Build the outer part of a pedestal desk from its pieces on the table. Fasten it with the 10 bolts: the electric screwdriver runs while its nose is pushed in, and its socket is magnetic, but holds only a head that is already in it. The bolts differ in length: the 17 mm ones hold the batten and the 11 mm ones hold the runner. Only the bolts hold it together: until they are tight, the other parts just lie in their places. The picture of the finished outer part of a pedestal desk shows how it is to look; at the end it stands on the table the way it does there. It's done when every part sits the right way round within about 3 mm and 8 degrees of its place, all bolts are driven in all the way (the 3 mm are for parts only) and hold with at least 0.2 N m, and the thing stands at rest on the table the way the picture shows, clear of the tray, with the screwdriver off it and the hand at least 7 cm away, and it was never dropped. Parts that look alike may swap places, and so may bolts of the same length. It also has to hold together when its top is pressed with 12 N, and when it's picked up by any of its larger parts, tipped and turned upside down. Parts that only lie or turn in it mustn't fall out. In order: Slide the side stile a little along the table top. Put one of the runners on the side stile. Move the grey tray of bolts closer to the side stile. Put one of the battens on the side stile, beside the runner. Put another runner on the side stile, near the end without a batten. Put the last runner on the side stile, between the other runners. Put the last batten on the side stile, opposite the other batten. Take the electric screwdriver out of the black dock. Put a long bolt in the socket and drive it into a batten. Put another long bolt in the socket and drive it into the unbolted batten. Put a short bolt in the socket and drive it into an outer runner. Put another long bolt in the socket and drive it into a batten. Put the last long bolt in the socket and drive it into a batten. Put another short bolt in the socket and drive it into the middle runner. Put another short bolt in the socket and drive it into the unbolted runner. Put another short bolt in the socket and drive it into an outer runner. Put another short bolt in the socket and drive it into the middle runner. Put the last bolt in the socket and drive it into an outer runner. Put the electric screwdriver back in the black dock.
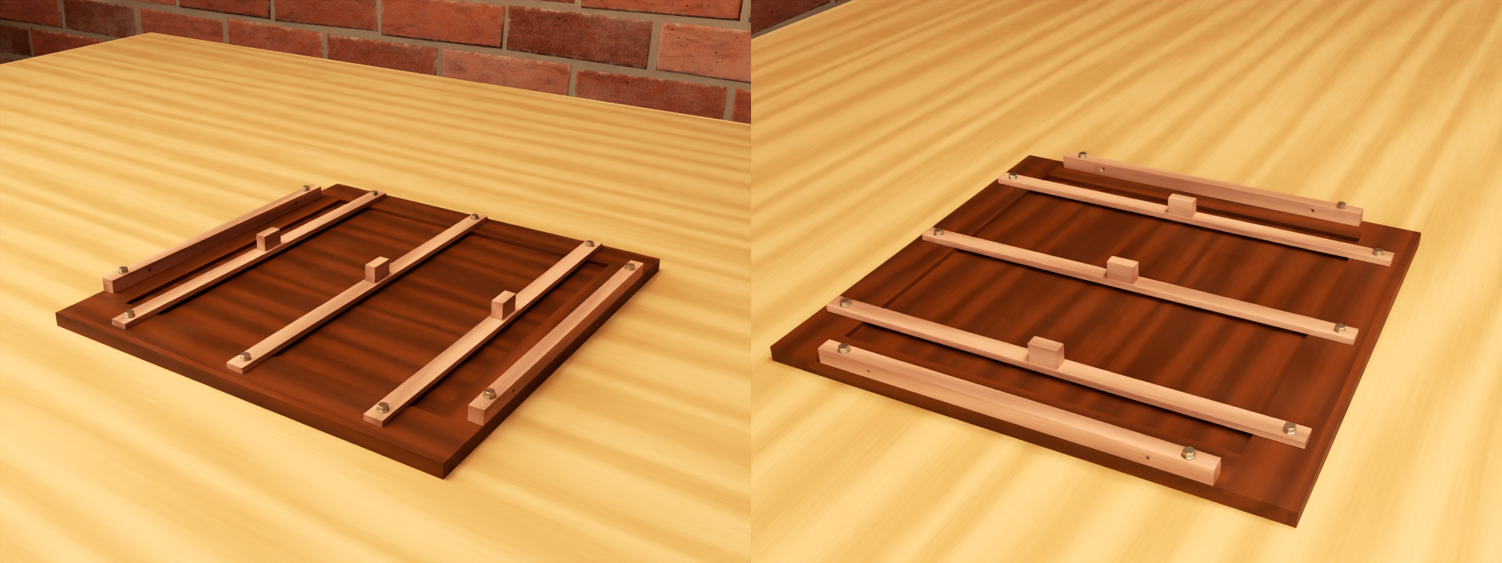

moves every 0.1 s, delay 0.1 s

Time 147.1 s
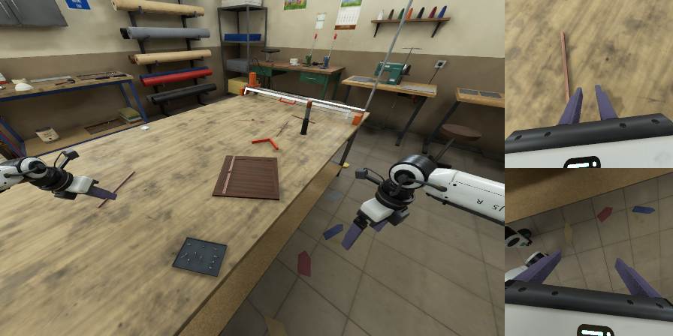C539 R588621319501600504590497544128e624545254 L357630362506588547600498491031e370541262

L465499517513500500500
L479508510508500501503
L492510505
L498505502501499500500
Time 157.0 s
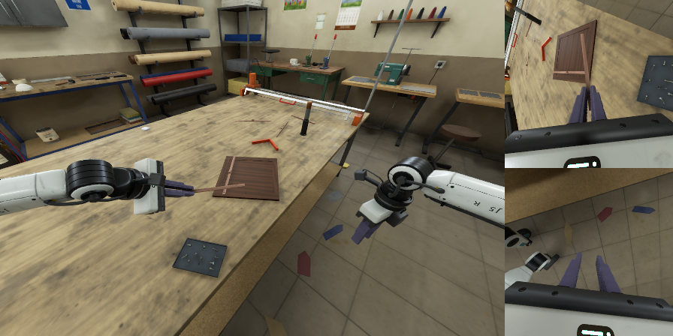C539 R588622319501600504590497544035e624546254 L450604346532575558520554418008e369540260

R491500507500498500500 L489500496500498500500 B500500520
R488500509500497500500 L485500495500497500500 B500500528
R487500510500496500500 L484500494500496500500 B500500536
R487500510500496500500 L484500494500496500500 B500500543
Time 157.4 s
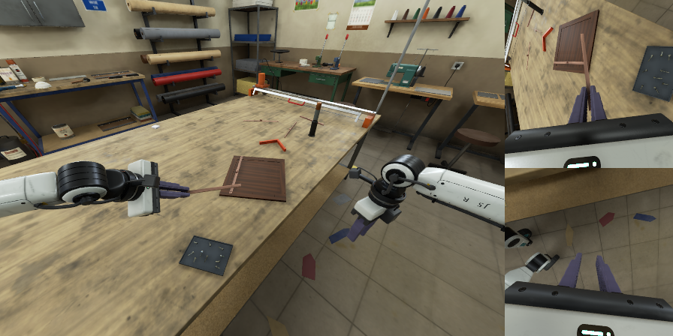C539 R584622322501600504589497546035e622547257 L446604344530575559522554419008e368539256

R487500509500497500500 L485500494500497500500 B500500549
R487500509500497500500 L486500494500497500500 B500500556
R488500508501497500500 L486500494500497500500 B500500562
R489499507501497500500 L487500494500497500500 B500500566
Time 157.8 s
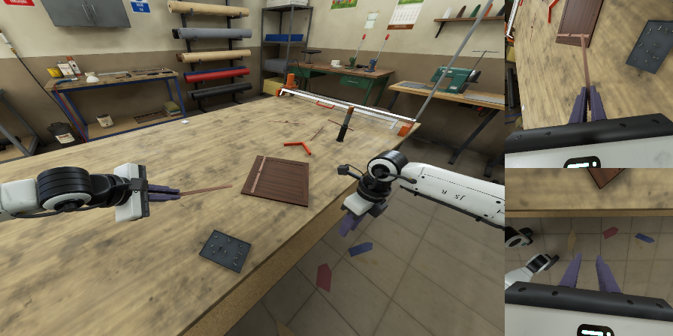C539 R579622325501600504586497550035e616547265 L440604342527575560526555420008e365539246

R490499506500498499500 L490500494500498500500 B500500570
R492500506500498499500 L491501495500498500500 B500500574
R492500505500498500500 L491501496500498500500 B500500578
R494500504 L493500496 B500500580
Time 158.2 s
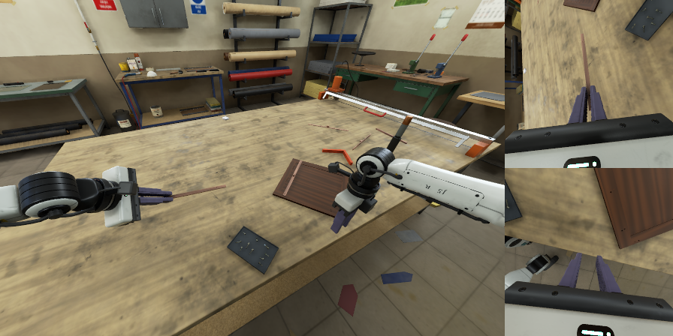C539 R574622329501600504584497554035e614548266 L434604339525575561529555422008e365538244

R495500503501499500500 L495499497500499500500 B500500580
L497500499 B500500580
R499500500 B500500579
R500500500 B500500578
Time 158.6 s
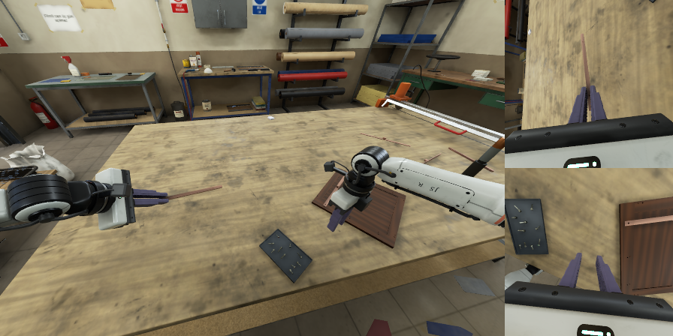C539 R572622330501600505583497555035e613548267 L432604338524575562531555422008e365538241

R501500499 L502500501 B500500576
R503500498 L503500501 B500500573
R505500497500501500500 L505499502500501500500 B500500569
R507500496500502500500 L507499503500502500500 B500500564
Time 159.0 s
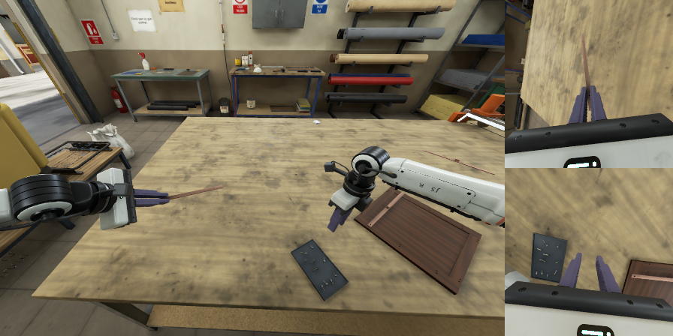C539 R572622330501600505583497555035e613548267 L433604338524575562531555422008e365538242

R508500495500502500500 L508500505500502500500 B500500559
R509500495500502500500 L510500505500502500500 B500500553
R510500494500502500500 L511500505500502500500 B500500547
R511500493500503500500 L512500506500503500500 B500500540
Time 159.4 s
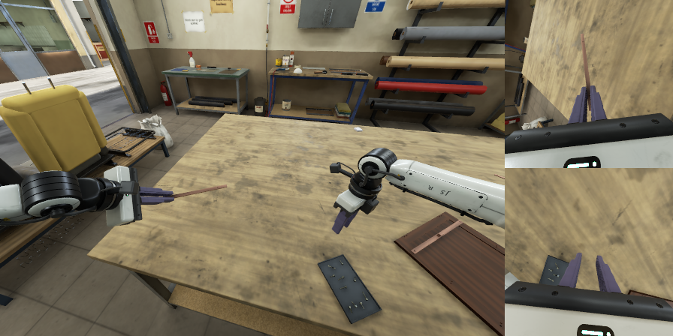C539 R576622328501600504585497553035e616548264 L436604340526575561528555421008e366538246

R512500492500503500500 L513500506500503500500 B500500532
R513500491500503500500 L515500506500503500500 B500500524
R514500490500504501500 L516500507500503500500 B500500516
R514500489500504501500 L516500507500504500500 B500500508
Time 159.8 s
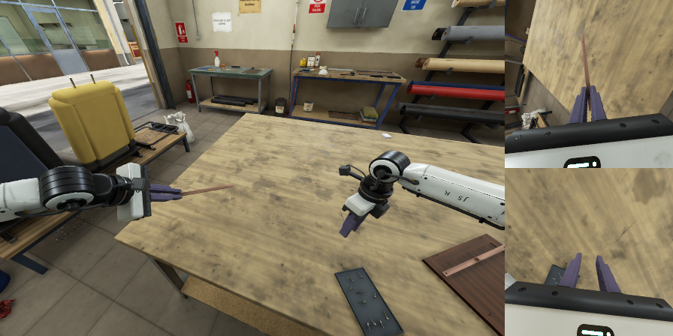C539 R581622324502600504587496549035e619547260 L442604343529575560525554420008e367539252

R513501489500503500500 L516500506500504500500
R511501491500502500500 L514499505500503500500
R507500494500502500500 L509500503
R503500497 L505500501
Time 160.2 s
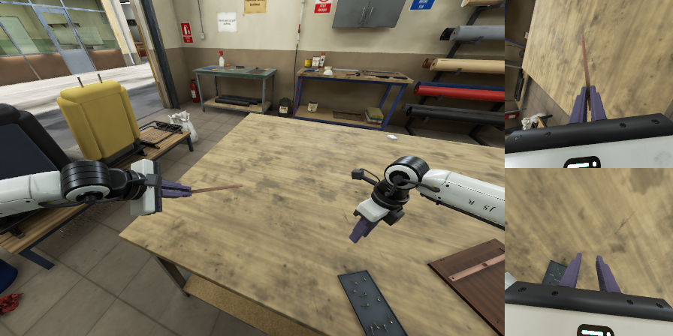C539 R587623320501600505589497545035e624547254 L449604345532575558520554418008e369540259

hold
R500500500
hold
hold
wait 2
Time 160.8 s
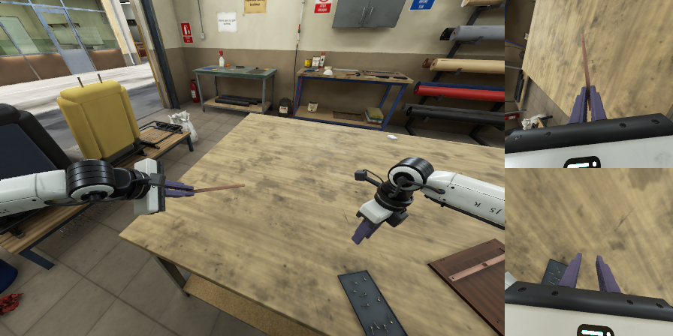C539 R588622319501600505590497544035e624547253 L450604346532575558520554419008e369540260

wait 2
R500500500500501500500 L501500500
R497495501499506501500 L510497499502504502500
R494490503499513503500 L522494498503508504500
R491484505498521504500 L535491498505512506500
R489481506497527505500 L545488497507516508500
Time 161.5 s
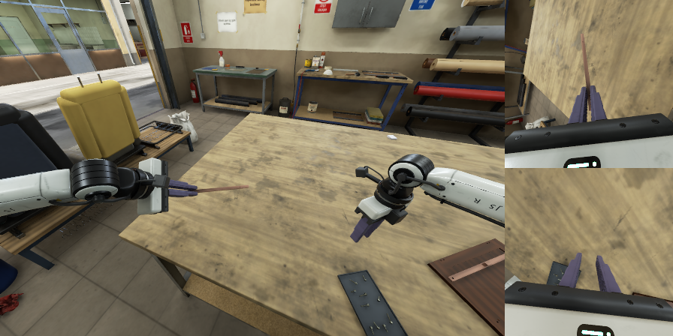C539 R587620320500600504594499534035e624546254 L455603345533575558514557419008e371540263

R488479507496529505500 L548487496508518508500
R488478507495529505500 L548487496509518508500
R488478507495529504500 L548488495509517508500e525497535
R487478508494529504500e494492509 L549488496509517508500
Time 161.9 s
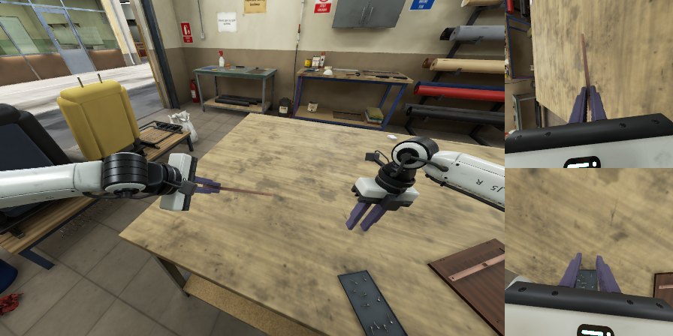C539 R582611322493600499599507492035e622544257 L476597345539572557485566426008e379542278

R488477507493528504500 L549488496509517508500
R488476506493528504500 L548487494509517507500
R487478506493529504500 L548487494510517507500
R488479507492529503500 L548487493511517507500e536490526
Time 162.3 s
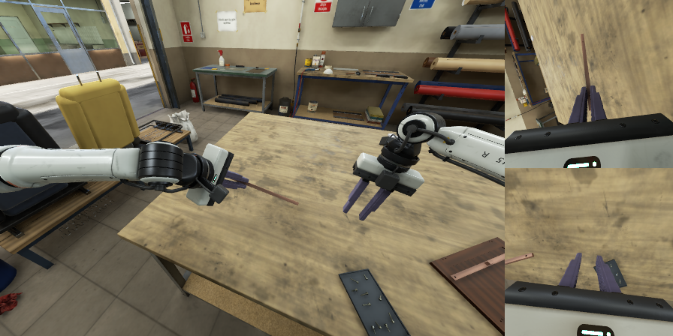C539 R577599325485599494585510449035e619539261 L498589343545570556459572443008e392538293

R488479508491528503500e491492510 L548488495511516507500
R488479507490528503500 L548489495511516507500
R488480505489528503500 L548489495511516507500
R487476507490527503500 L547487495511516507500
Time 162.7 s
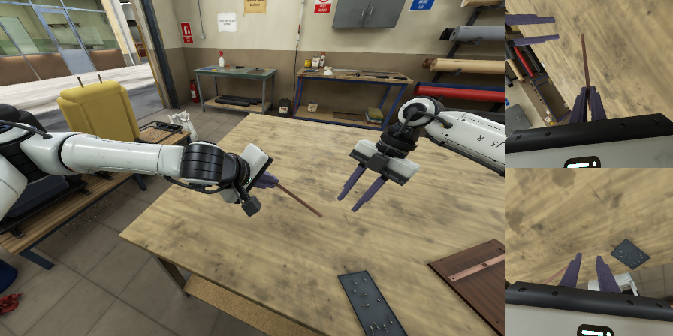C539 R571592328476597489554503416035e615538265 L520585341551566555439573469008e410536304

R487477506489527502500 L539489495510513506500e533487510
R487477506488527502500 L529493497507510504500
R487478506487527502500 L516496498504506502500
R487479506487526501500
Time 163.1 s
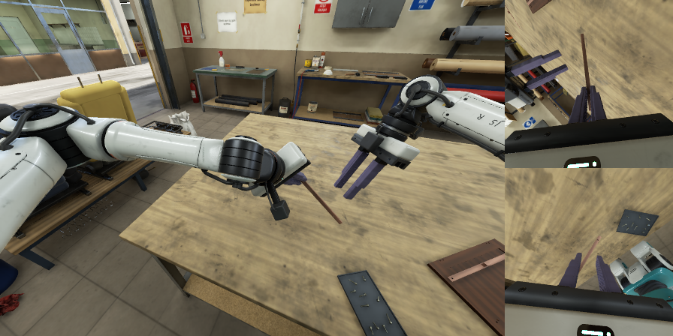C539 R566582331467593484515489402035e611534269 L538581340555563554428569493008e424531309

R490482505489522501500
R493486504491516501500
R496492503495509501500
hold
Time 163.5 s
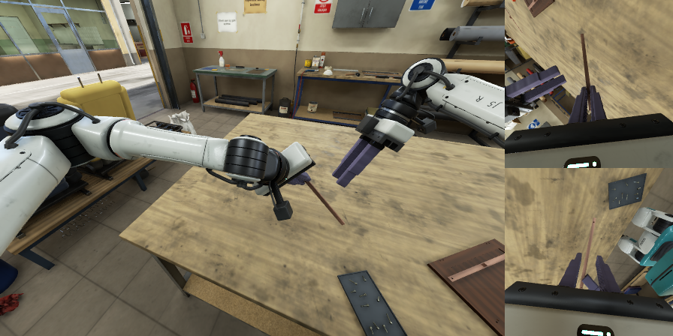C539 R561574333459589481483472406035e607531272 L539581340556563554428569495008e425531309

R500500500500500500500
hold
hold
hold
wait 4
